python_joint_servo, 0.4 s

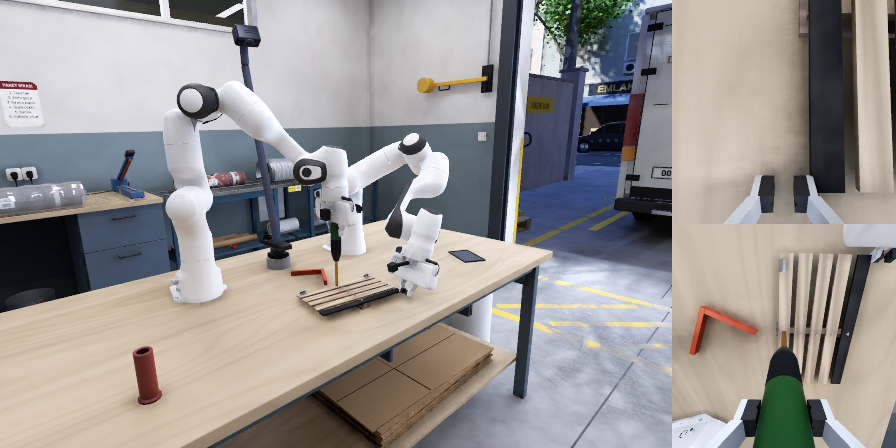R joints 53 -2 -4 138 0 43 -34, 374 9 981, 0 0 -100, 99 -12 0, 37. L joints -42 62 56 121 -54 31 -52, 577 136 786, -6 -39 -92, -99 14 0, 15. Camera 1359 -818 1316, -74 63 -23, 65 76 -3
right.servo_j([0.931, -0.027, -0.066, 2.415, 0.004, 0.756, -0.586])
right.gripper.move(0.037)
left.servo_j([-0.736, 1.089, 0.970, 2.103, -0.947, 0.537, -0.903])
left.gripper.move(0.015)

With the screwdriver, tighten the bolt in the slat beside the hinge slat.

right.servo_j([0.928, -0.031, -0.068, 2.416, 0.014, 0.763, -0.599])
right.gripper.move(0.000)
